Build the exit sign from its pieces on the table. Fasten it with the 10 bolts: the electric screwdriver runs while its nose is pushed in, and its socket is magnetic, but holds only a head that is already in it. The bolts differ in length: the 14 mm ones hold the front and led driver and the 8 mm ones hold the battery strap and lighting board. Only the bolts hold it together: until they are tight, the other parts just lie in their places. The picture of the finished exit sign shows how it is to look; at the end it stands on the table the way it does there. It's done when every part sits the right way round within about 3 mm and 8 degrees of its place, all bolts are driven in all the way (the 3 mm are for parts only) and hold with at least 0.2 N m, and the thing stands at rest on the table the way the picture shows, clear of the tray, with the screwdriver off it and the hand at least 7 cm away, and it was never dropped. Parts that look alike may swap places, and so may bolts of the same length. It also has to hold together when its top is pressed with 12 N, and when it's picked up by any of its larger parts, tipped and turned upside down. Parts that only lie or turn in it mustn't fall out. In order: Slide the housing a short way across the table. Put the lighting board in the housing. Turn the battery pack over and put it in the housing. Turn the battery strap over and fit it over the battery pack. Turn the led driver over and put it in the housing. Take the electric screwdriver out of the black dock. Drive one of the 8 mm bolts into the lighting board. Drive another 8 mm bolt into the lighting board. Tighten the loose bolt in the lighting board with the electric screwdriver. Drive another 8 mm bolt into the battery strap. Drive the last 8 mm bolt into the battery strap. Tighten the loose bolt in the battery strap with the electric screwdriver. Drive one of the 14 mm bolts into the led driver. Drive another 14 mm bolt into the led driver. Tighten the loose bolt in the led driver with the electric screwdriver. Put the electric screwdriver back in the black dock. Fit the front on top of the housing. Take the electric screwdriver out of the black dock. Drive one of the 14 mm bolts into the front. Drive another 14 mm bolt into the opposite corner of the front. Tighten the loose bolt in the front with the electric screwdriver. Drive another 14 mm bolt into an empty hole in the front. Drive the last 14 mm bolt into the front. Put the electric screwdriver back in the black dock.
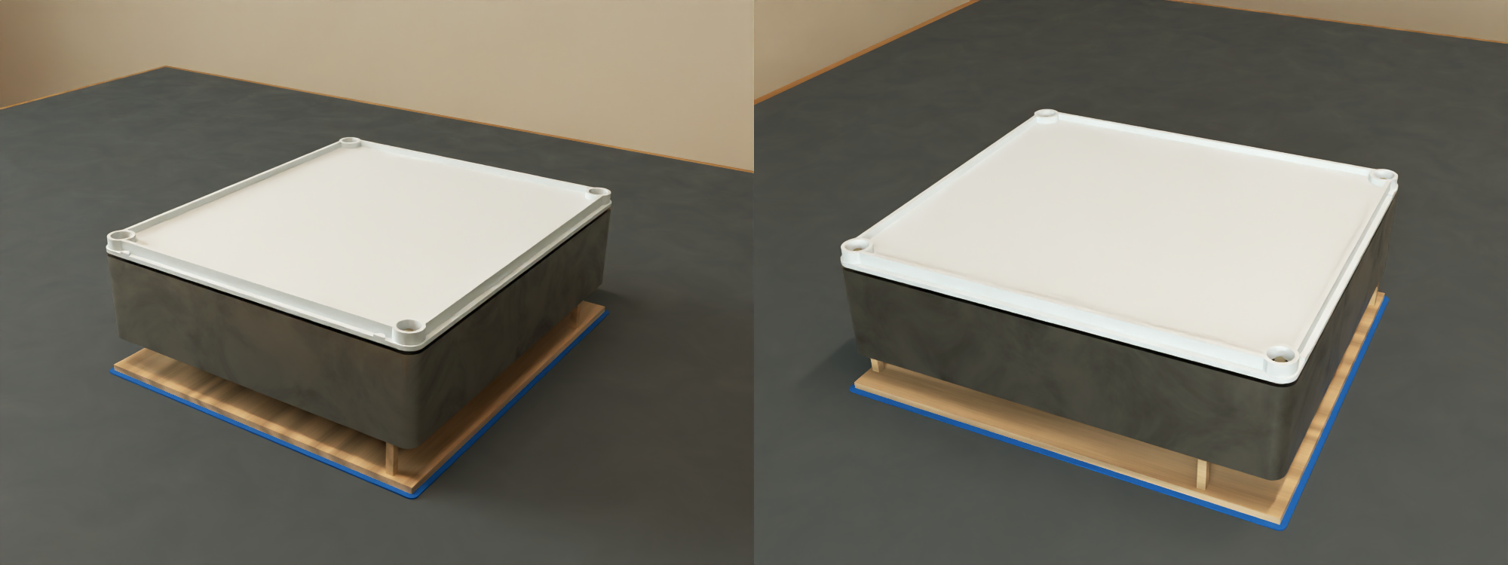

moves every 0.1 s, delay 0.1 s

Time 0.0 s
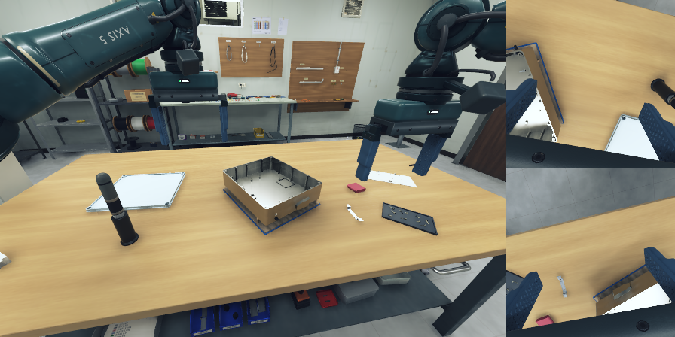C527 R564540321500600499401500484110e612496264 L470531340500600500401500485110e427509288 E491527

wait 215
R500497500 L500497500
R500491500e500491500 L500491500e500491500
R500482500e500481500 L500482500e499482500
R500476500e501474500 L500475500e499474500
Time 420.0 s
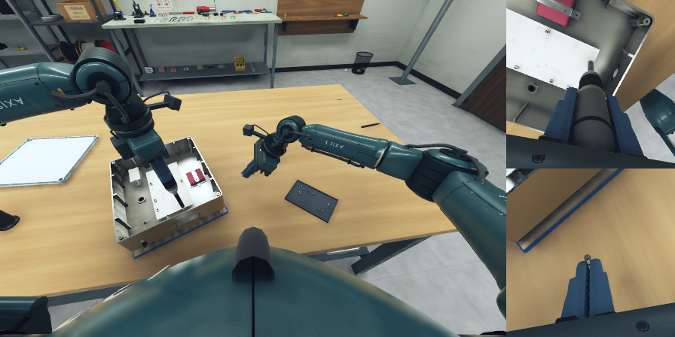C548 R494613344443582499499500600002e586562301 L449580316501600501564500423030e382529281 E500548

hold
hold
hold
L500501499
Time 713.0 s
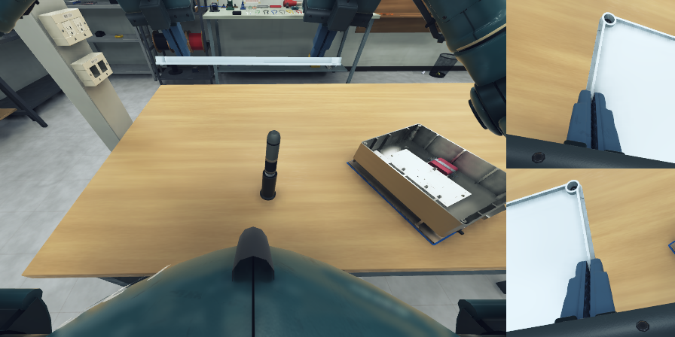C548 R535532360494592539600507498003e589526304 L463532361506592538600492502003e407517299 E500548

R502484470487501501500e502479494 L505485470487499499500e504478493
R503485472488501502500e504478492 L504486472488499499500e504479493
R502486475489501502500e506477490 L504488476489500499500e503481494
R501488480490500501500e505477490 L504489481490500499500e503482494
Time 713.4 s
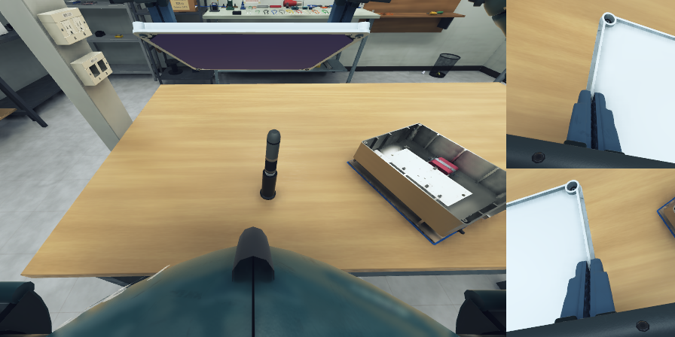C548 R537525348494597522600507496003e590516302 L464526349506598521600493503003e408508297 E500548

R500491485492500501500e503482492 L503492486492499499500
R500494490495500501500 L502494489495499499500e502490495
R499497495e501495497 L502496494497499499500
R499498498499501501500
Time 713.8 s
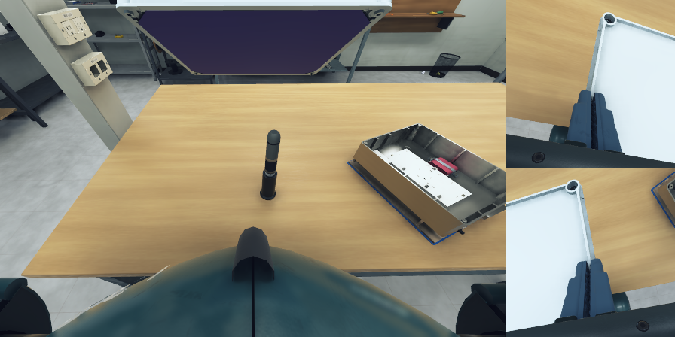C548 R537523342495599512600506496002e591509299 L465523343506599512600494504003e409503295 E500548

hold
L501500500
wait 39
L501499500
R499499499499500502500e502497498 L501498499e499496497
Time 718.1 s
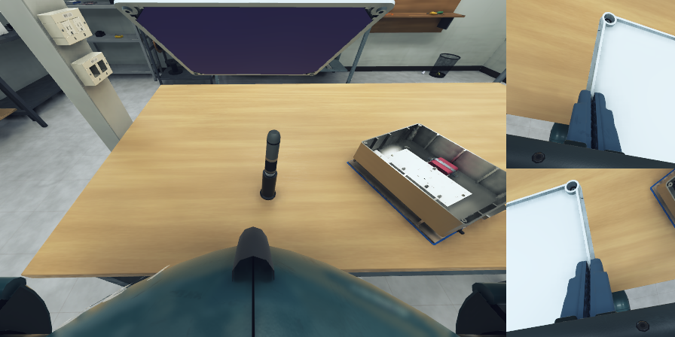C548 R537522342495599512600506496002e591508298 L465523343506599511600494504003e410502294 E500548

R499498497498500502500 L500498497498500499500
R499497495497501501500e501494497 L500497495497500499500e499493496
R499497493496501501500 L500497493496499499500
R499496491496501501500e501492495 L500496491496499499500e500492495
